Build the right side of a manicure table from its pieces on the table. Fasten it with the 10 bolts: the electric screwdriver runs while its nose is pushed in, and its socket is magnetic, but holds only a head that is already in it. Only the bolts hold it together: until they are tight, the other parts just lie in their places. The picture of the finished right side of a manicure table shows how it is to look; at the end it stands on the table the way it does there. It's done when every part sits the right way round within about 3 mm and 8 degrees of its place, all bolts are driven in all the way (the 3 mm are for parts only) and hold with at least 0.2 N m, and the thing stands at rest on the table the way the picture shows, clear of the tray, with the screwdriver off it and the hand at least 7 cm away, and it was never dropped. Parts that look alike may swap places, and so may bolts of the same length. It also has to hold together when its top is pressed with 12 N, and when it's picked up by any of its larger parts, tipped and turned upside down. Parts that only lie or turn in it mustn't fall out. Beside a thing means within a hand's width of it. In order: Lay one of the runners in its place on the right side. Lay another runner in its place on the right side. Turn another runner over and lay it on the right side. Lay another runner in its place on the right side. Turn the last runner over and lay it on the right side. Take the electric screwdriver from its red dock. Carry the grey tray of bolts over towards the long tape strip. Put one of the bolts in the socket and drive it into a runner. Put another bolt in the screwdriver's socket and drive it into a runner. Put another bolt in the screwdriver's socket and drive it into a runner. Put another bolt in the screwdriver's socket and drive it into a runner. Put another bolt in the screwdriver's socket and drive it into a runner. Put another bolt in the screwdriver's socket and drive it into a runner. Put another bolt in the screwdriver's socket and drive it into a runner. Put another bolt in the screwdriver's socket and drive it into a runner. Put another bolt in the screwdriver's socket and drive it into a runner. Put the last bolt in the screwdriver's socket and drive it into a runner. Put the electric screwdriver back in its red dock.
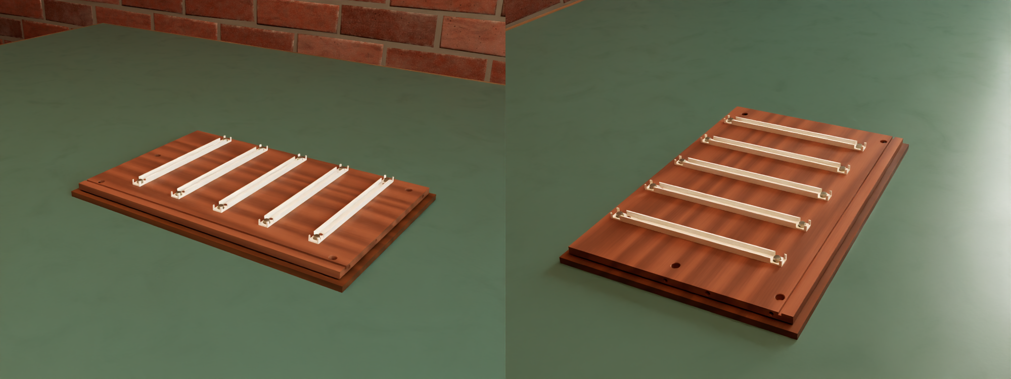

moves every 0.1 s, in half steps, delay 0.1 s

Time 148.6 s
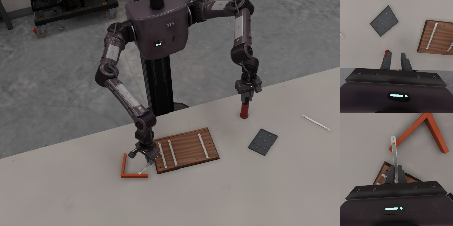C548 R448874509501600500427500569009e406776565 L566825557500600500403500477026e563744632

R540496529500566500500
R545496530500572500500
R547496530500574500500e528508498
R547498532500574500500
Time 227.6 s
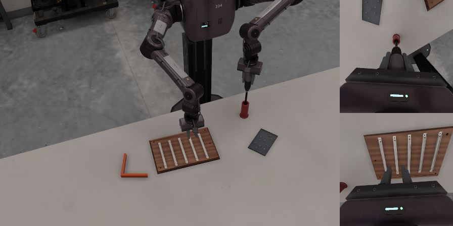C548 R500861535500600500403500477026e459760591 L572826590500600500409500541032e623735641

hold
hold
hold
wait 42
B500500505
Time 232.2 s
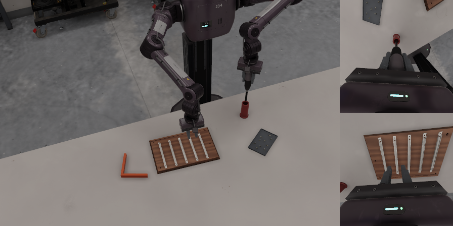C548 R500861535500600500403500477026e459760591 L572825590500600500409500541032e623734641

B500500516
L502496504 B500500529
B500500541
B500501552
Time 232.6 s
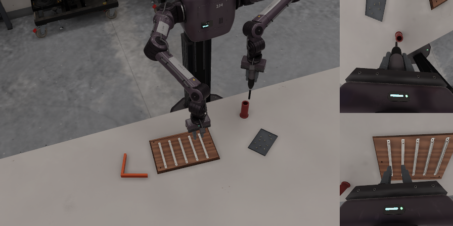C548 R510861534500600500404501471026e464760588 L579825593500600500406500535032e625734646

B500501560
B500500566
B500500571
B500501574
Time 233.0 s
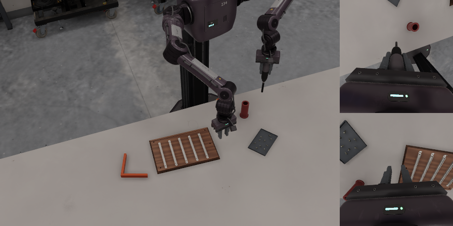C548 R542861535500600500412500453026e485760579 L598825606500600500401500516032e633734665

B500501573
B500500570
B500500564
B501500557
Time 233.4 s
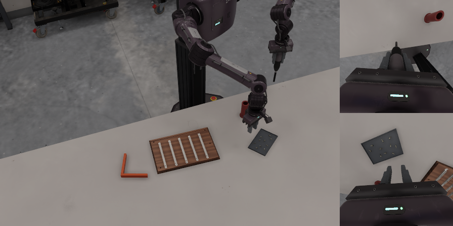C548 R578861543500600500425500434026e512760573 L617825625500600500400500494032e637734691

B501500548
B500500537
B500500524
B500500512
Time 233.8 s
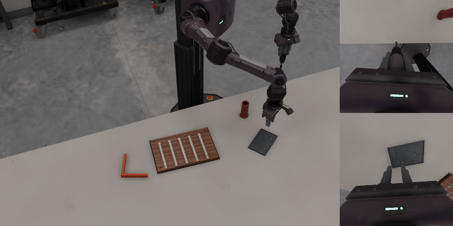C548 R598861552500600500434500425026e531760573 L626825638500600500402500481032e637734708

hold
hold
hold
hold
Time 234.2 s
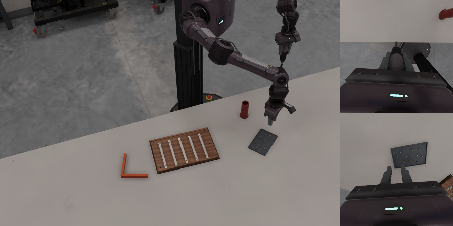C548 R600861552500600500435500424026e534760573 L626825639500600500402500479032e637734710

hold
hold
hold
hold
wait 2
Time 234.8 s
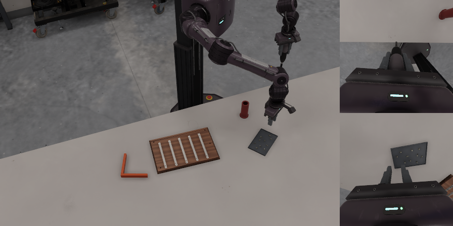C548 R600861552500600500435500424026e534760573 L626825639500600500402500479032e637734710

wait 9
R498498502500500500540
R496498502500506500540
R494500500500516500540
R492504495500530500540
R489506491500544500540
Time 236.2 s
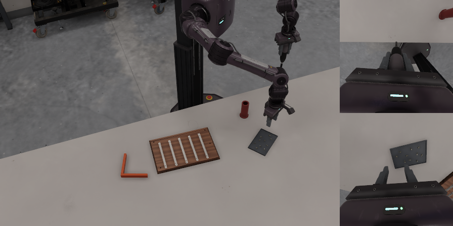C548 R599861552500600501429501430052e534761573 L626825639500600500402500479032e637734710

R485506487498558500540
R485506485498568500537
R483508483500572500500
R483508483500572500500
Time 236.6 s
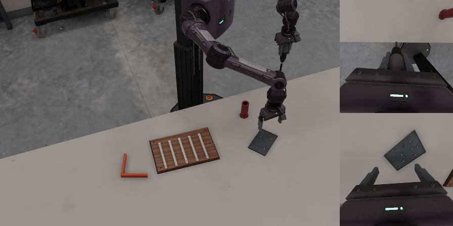C548 R596863548500600500405500470109e531764572 L626825639500600500402500479032e637734710

R483510485500572500500
R483510487500570500500
R485512485498566500500
R487516489500560500500
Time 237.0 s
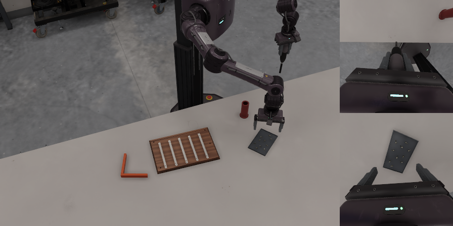C548 R593866544500600501403500525110e528769571 L626825639500600500402500479032e637734710

R489518493500548500500
R492520497500534500500
R494518498498520500500
R498512500
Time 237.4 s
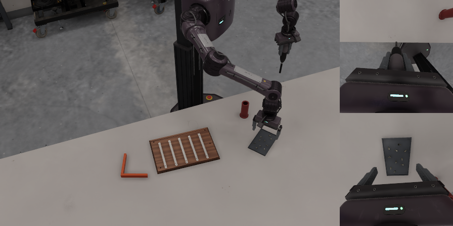C548 R591871542500600501417500555110e528773571 L626825639500600500402500479032e637734710

R498506504
R498500504500500500500
hold
hold
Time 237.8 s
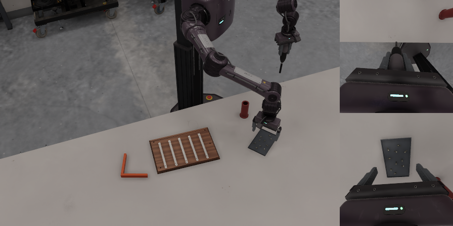C548 R591872542500600500418500557110e528775571 L626825639500600500402500479032e637734710

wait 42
R498502504
R496510502
R496520502500502500500e512508505
R496532504 Le500502496
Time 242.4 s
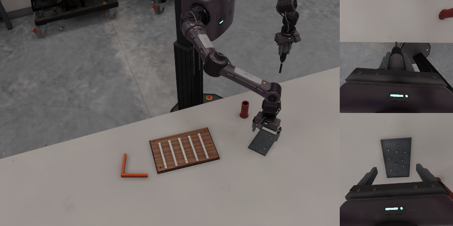C548 R591874542500600500417500556110e528775571 L626825639500600500402500479032e637734710

R496536504500502498500
R494538502
R494536502500502500500
R498524502
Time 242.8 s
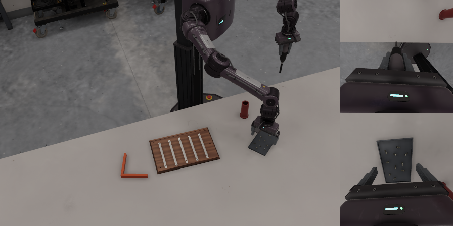C548 R590882542501600500418501558110e530778572 L626825639500600500402500479032e637734710

R498516504
R498508504
R498504504
R496502504
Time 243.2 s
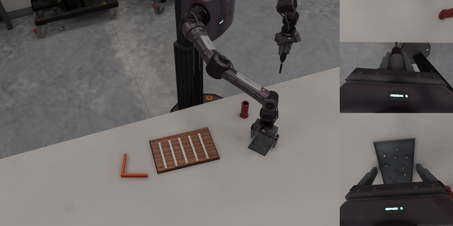C548 R590887542501600501419500558110e531781573 L626825639500600500402500479032e637734710

R498502504
hold
hold
R498498502500500500460
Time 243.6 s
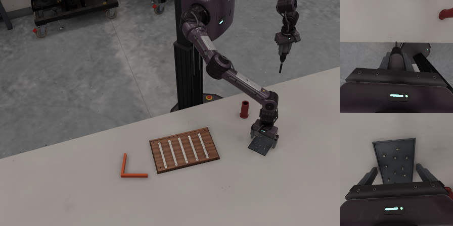C548 R590888542501600501419500558110e532781573 L626825639500600500402500479032e637734710

R498496502500500500460
R498496504500500500460
hold
hold
R496498502498500500460
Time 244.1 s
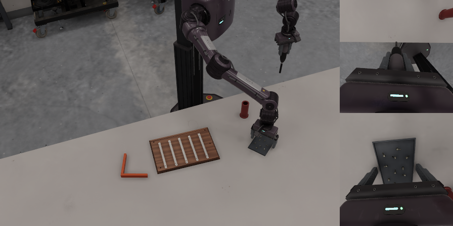C548 R590887542501600501419500558101e532781573 L626825639500600500402500479032e637734710

R498498502498500500490
R498498502500500500490
R498498502500500500490
hold
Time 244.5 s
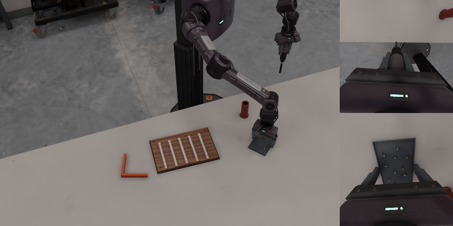C548 R590887542501600501419500558096e532781573 L626825639500600500402500479032e637734710

hold
hold
hold
hold
hold
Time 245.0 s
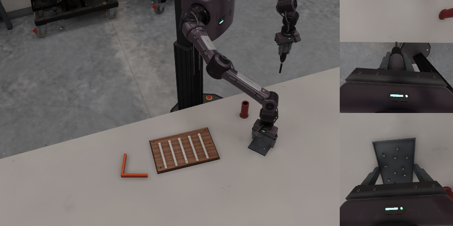C548 R590887542501600501419500558096e532781573 L626825639500600500402500479032e637734710

hold
hold
hold
hold
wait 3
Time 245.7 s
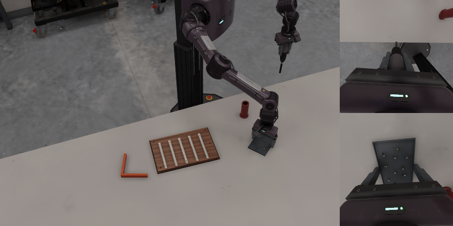C548 R590887542500600501419500558096e532781573 L626825639500600500402500479032e637734710

hold
hold
hold
hold
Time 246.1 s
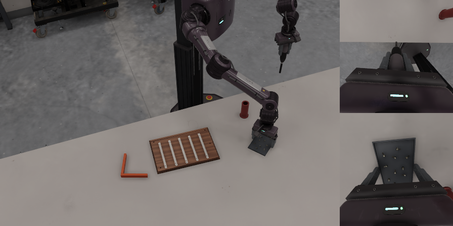C548 R590887542500600501419500558096e532781573 L626825639500600500402500479032e637734710

hold
hold
hold
hold
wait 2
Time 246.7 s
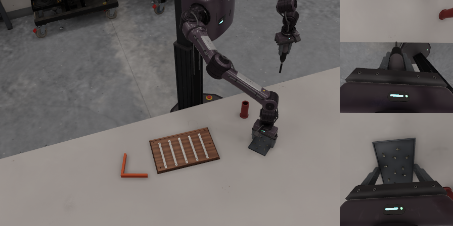C548 R590887542500600501419500558096e532781573 L626825639500600500402500479032e637734710

hold
hold
hold
R498494504
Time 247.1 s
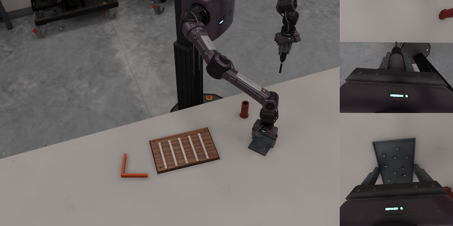C548 R590887542501600501419500558096e532781573 L626825639500600500402500479032e637734710

R498490502
R498480502
R498470504
R500462506
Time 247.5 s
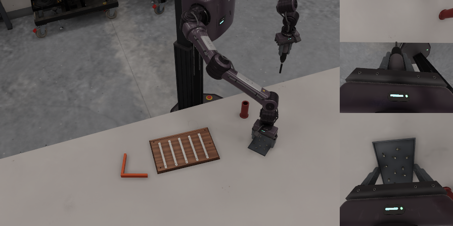C548 R590887542500600501419500558096e531781573 L626825639500600500402500479032e637734710

R498454502
R500458502
R498468504
R498476504
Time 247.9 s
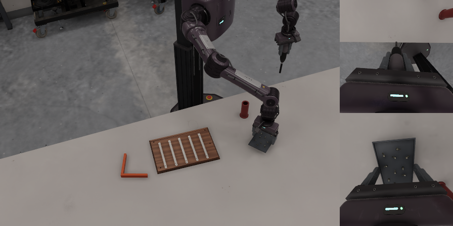C548 R590880542501600500419500558096e529777571 L626825639500600500402500479032e637734710

R498482504
hold
R498490504
hold
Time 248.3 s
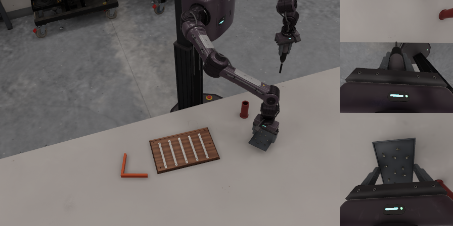C548 R590877542501600501419500558096e528776571 L626825639500600500402500479032e637734710

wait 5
B499498498
B495491489
B488478475
B481466461
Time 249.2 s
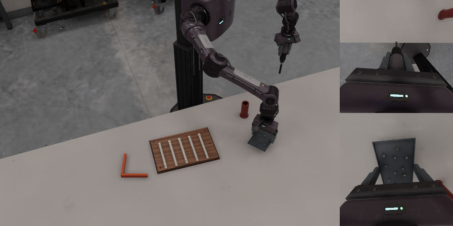C548 R587877541500600500419500559096e525776570 L625825637500600500402500481032e635734708

B475457450
B472452444
B472452444
B475456449
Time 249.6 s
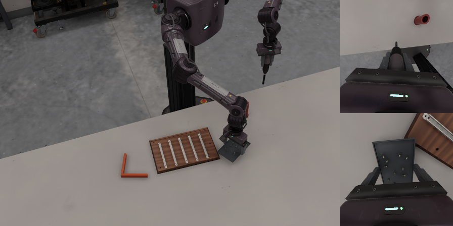C548 R543877525501600501429500570096e487775564 L594825615500600500400500495032e616734685

R509488509498500500500 B479464458
B486476471
B493489485
B498493492
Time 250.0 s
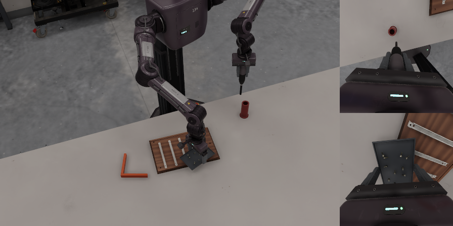C548 R502877518502600500439501579096e452775563 L565824600501600500400501508032e597734666

B498486486
B495474474
B492463462
B490454453
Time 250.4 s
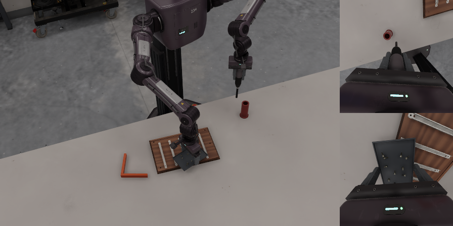C548 R492877515500600500443500582096e441776563 L559825595499600499401499513032e589734658

B488449449
B488449450
B489454454
B491461460
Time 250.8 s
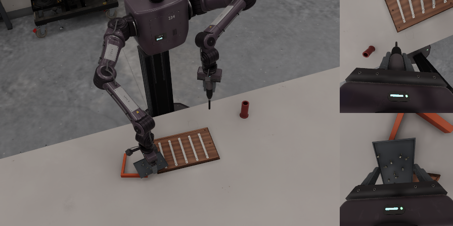C548 R441878508501600500456501590096e401775563 L519825576501600500404501528032e563734634

B494471470
B496483482
B499492492
B501491490
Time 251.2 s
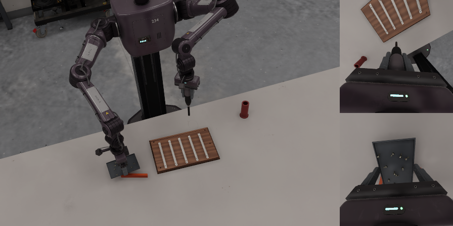C548 R411877508501600500465501594096e377775566 L496824568501600500407501537032e546734622

B502481480
B503468467
B504457456
B504450449
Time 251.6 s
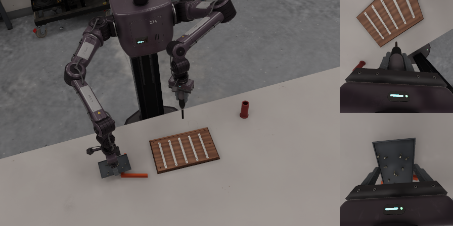C548 R398876507500600499470501595096e364776567 L486825562499600499409499543032e534734613

B503448448
B503451451
B503457457
B502466465
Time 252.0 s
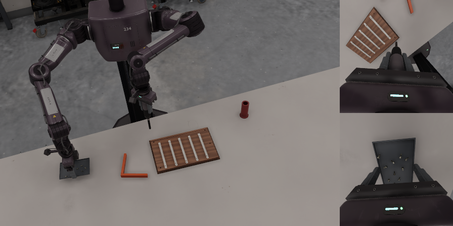C548 R347878508501600500486500599096e326775573 L442825549501600500417501556032e502734591

B501478476
B501490489
hold
hold
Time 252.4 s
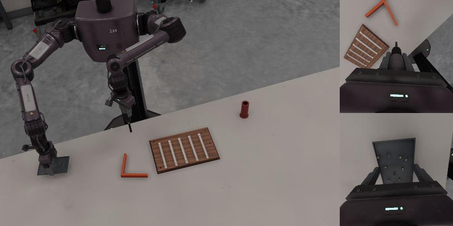C548 R325877512501600499494501600096e309775579 L423825546501600500422501563032e487734583

hold
hold
hold
hold
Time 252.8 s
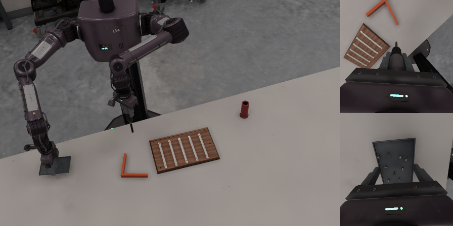C548 R327877512501600499493501600096e309775578 L425825545500600500422500562032e487734583

hold
hold
hold
hold
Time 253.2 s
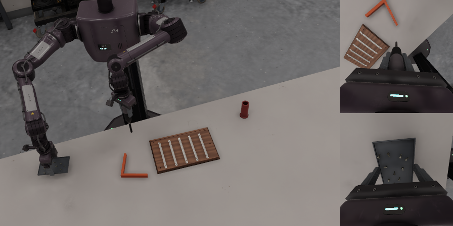C548 R326877512501600499494501600096e309776578 L424825545500600500422500563032e486734583

R500492504
hold
hold
hold
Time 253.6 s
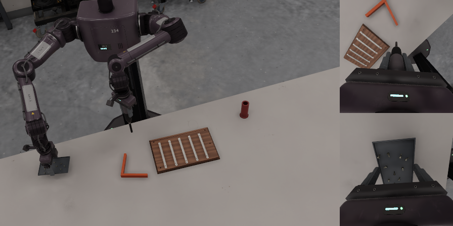C548 R326877512501600499494501600096e309776578 L424825545500600500422500563032e486734583

hold
hold
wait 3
R507492509
R515492515500498500500
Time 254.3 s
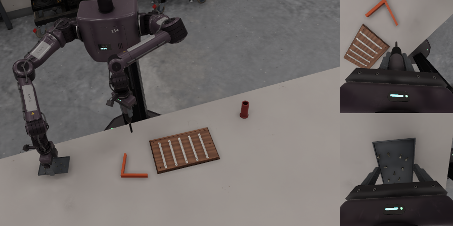C548 R326877512501600499494501600096e309776578 L424825545500600500422500563032e486734583

R528490524500494500500
R541490533500494500500
R551490540500492500500
R558492543500490500500
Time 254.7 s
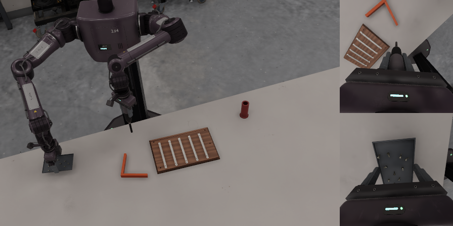C548 R332877517501600500490501600096e307775580 L424825545500600500422500563032e486734583

R560492545500490500500
R560494547500490500500
R560494547500490500500
R560492545500490500500
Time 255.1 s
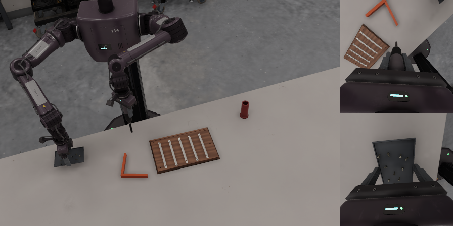C548 R344877526501600499483501599096e305775581 L424825545500600500422500563032e486734583

R558492543500490500500
R553496540500492500500e517502489
R543502533500494500500
R530506524500494500500
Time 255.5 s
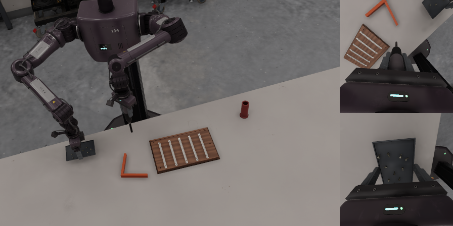C548 R357878535500600499476501597096e307776580 L424825545500600500422500563032e486734583

R515512517
R507516509
R500516504
R500514502
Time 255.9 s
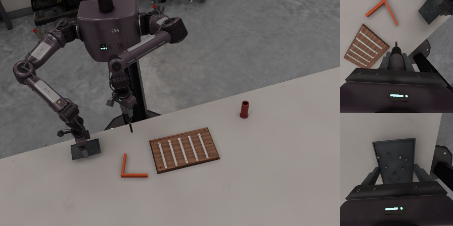C548 R361882538500600500474501596096e309779579 L424825545500600500422500563032e486734583

R500510502
R502506504
R502502504
R500498502
